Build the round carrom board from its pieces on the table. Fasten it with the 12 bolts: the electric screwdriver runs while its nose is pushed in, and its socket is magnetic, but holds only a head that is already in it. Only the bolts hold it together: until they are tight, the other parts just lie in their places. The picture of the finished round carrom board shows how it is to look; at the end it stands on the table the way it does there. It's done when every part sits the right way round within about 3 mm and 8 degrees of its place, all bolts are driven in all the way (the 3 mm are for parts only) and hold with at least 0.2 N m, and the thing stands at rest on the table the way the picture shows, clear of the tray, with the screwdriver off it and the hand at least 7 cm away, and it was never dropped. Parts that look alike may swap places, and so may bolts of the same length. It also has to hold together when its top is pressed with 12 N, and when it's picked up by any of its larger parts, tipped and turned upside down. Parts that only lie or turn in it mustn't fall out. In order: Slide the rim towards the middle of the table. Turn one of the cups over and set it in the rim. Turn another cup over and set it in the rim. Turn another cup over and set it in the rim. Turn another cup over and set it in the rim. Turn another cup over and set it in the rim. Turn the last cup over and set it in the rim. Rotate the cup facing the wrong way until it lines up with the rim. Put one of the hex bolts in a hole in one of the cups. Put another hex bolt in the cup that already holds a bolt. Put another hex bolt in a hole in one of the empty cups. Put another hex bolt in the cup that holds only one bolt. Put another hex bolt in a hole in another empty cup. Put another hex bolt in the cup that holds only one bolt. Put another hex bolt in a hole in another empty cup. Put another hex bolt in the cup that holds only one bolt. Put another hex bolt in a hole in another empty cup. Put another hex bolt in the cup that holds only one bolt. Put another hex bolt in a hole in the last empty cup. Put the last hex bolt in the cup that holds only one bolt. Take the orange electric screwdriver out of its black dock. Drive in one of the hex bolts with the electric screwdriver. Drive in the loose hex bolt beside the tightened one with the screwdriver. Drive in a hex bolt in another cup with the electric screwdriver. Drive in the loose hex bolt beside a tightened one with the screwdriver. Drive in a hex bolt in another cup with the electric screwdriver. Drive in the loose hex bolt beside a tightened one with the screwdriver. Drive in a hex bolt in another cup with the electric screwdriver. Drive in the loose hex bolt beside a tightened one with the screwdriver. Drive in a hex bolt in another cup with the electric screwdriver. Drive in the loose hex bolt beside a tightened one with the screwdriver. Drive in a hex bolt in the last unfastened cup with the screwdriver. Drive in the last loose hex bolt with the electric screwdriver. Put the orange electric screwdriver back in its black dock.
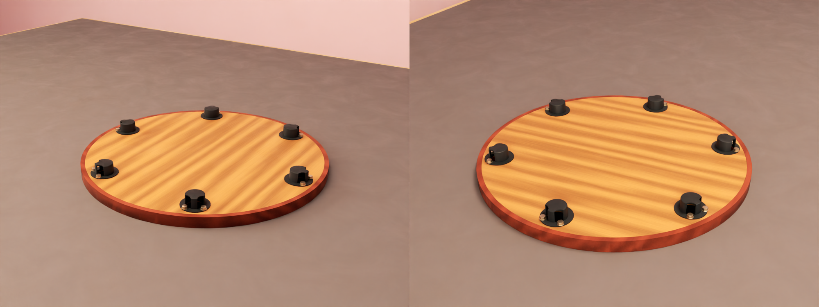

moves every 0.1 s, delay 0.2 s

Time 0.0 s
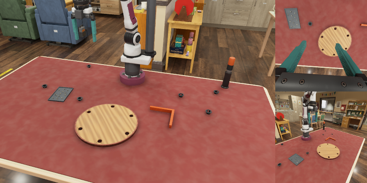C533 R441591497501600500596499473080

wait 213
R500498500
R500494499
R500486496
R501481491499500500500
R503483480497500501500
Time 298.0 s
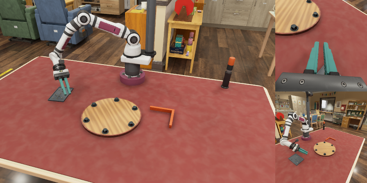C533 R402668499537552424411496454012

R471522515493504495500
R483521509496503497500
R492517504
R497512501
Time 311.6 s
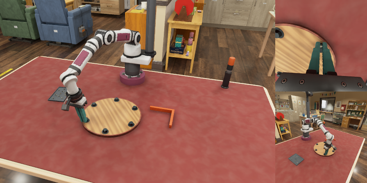C533 R437678453510599510408506538006

R500502500
hold
R499501500
hold
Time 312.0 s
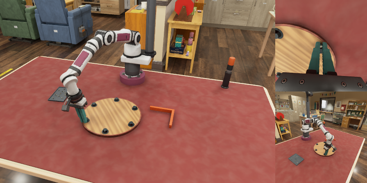C533 R437678454510599510408506538006

R500502501
hold
hold
hold
hold
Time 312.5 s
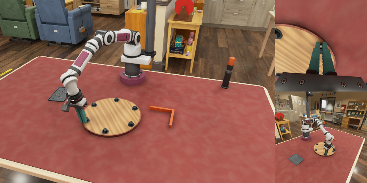C533 R437679454510599510408506538006

hold
R500501500
hold
hold
hold
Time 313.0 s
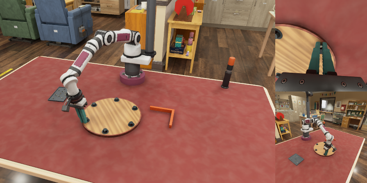C533 R437679454510599510408506538006

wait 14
R500501500
hold
R501501500
hold
R501501501
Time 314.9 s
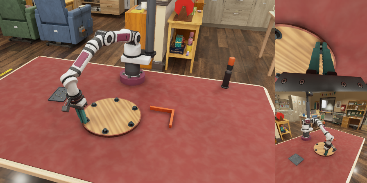C533 R437679454510599510408506538006

R500501501
R499502501
hold
R500502500
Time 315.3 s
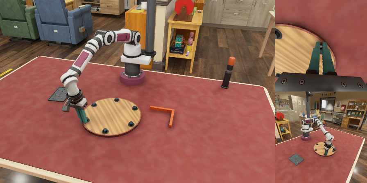C533 R437679454510599510408506538006

R500501500
hold
hold
hold
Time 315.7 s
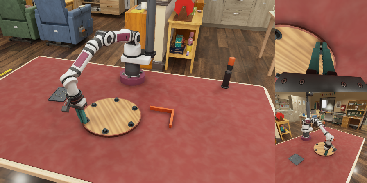C533 R437679454510599510408506538006

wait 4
R500501501500500500514
R500501501500500500506
hold
R500500500
hold
hold
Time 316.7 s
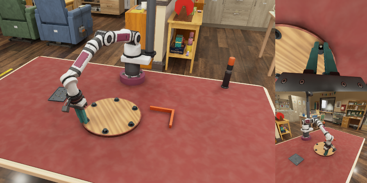C533 R437680454510599510408506538012

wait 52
R500499500
R500496499
R500489498
R500480498500499500500
R499473500501497500500
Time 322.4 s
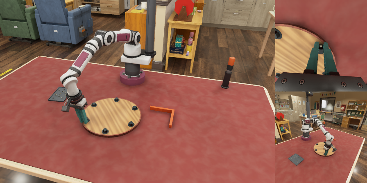C533 R437678454510599510408506538012

R498472504502494500500
R496477508502490499500
R495486511503486499500
R495494512504483499500
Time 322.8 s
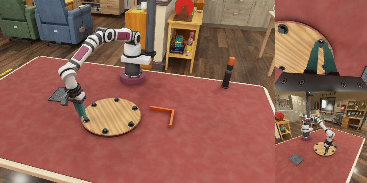C533 R437669454509599511406505534012

R494499513505481499500
R493501514505481498500
R493501514505481497500
R494501514505481497500
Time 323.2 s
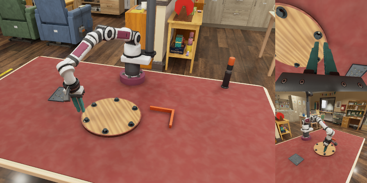C533 R434665459508598519401506509012

R494501514505481497500
R494501514505482497500
R494500514505482497500
R494500514505481496500
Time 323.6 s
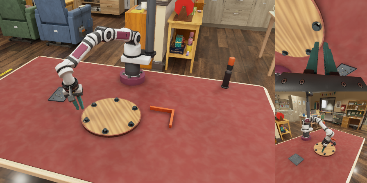C533 R432665464506596526402510485012

R494500514505481495500
R493500514505482495500
R493500514506482495500
R493500514506482495500
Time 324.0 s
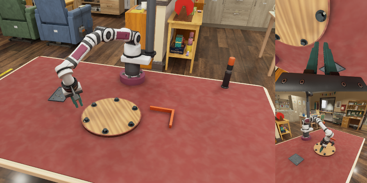C533 R429665470504594534411519458012

R494500515506483494500
R494499516506483494500
R494500515506483493500
R493500514506482493500
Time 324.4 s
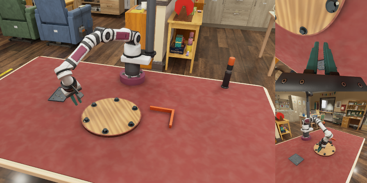C533 R426665476502591542427530439012

R493500515506483493500
R494500515506483493500
R493500515507483492500
R492500515507484491500
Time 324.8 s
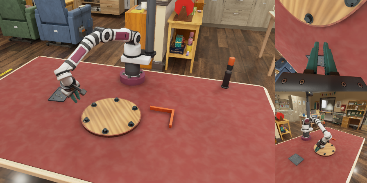C533 R423665482500587549445540427012

R493499515507484491500
R494499514507484491500
R493499514507484491500
R492499514507485491500
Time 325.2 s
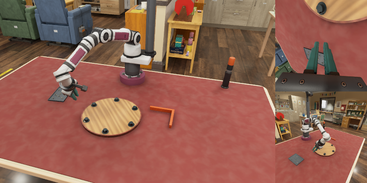C533 R420665489498582557473554421012

R492499515507485490500
R493499515507485490500
R492499515507485490500
R492499515507485489500
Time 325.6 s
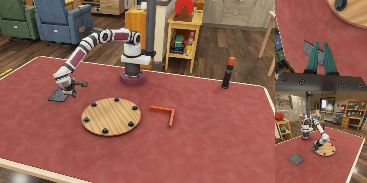C533 R417665494496577564499564423012

R491499515507486489500
R491498515508486489500
R492498515508487488500
R492499514508487488500
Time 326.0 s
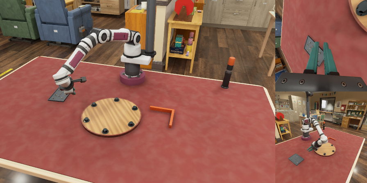C533 R414665500494572569522568430012

R491499514508487488500
R491499514508487487500
R492499514508487487500
R493499513508488487500
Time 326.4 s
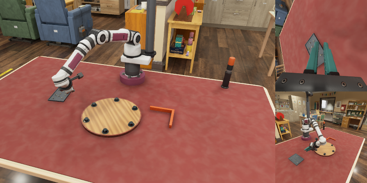C533 R411664507493565576549568446012

R493499513508488487500
R492499513508488487500
R491499514508489487500
R490499514508489486500
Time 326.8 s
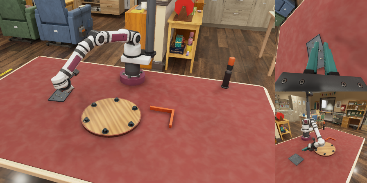C533 R408664512491558581570561464012

R491499513509489486500
R492499513509490486500
R492499513509491486500
R491499513508491485500
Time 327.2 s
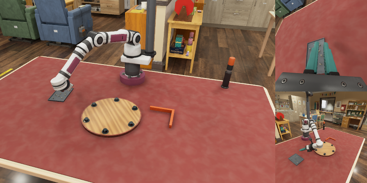C533 R404664518489551586586548482012

R490499512508491485500
R490501512509491485500
R491505513509491485500
R492512513509492485500
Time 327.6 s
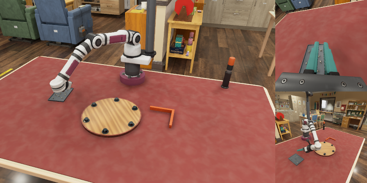C533 R401663524489543590596529498012

R493523511508493486500
R494529509507494488500
R494528507505495491500
R496523504503497494500
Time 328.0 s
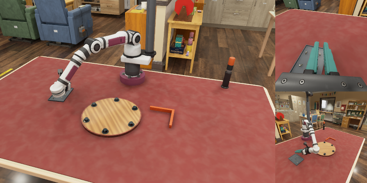C533 R398668528488536593599510510012

R498516502
R499510500
R499505499
hold
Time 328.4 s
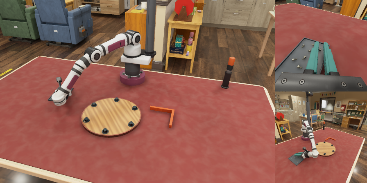C533 R397678531487532594599499514012

hold
hold
hold
hold
hold
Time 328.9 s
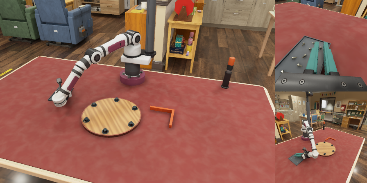C533 R397679530487532594599499514012

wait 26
R500501500
R500503500
R500504500
R500504500
R499503500
R499502500
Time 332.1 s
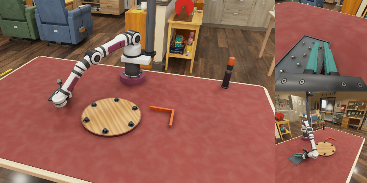C533 R397680530487532594599499514012

R500502500
hold
hold
R500500500500500500488
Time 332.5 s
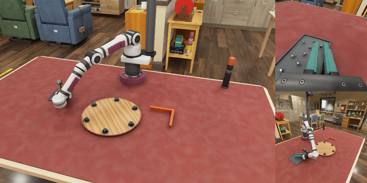C533 R397681530487532594599500514012

hold
hold
hold
hold
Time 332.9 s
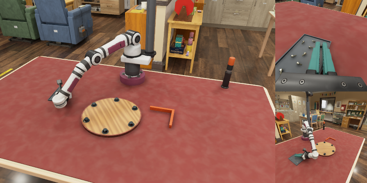C533 R397681530487532594599500514006

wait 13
R500498500
R500495500
R502485497498499499500
R505475493497497497500
R509471485494495495500
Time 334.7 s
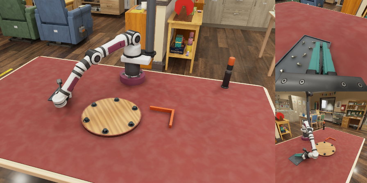C533 R397678530486533593599499515006

R513472479492493493500
R516480474489492491500
R518490472488491490500
R518496471488490489500
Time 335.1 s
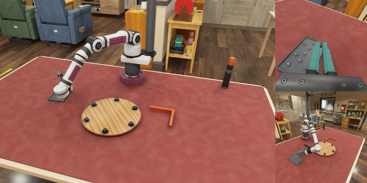C533 R401668522480545587596493526006

R518499470487490489500
R518500470487490489500
R518500470487490489500
R517499470487490489500
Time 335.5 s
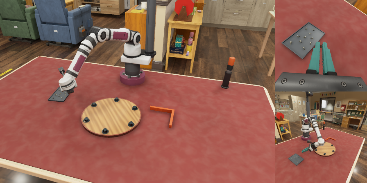C533 R409667510476563574590485541006

R516499471487490489500
R516500470487490489500
R516500470486490489500
R516500470486490490500
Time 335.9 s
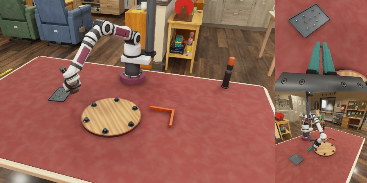C533 R415667499476576560581482555006

R516500471487490490500
R516501471487489489500
R515501470487489489500
R515501471487490489500
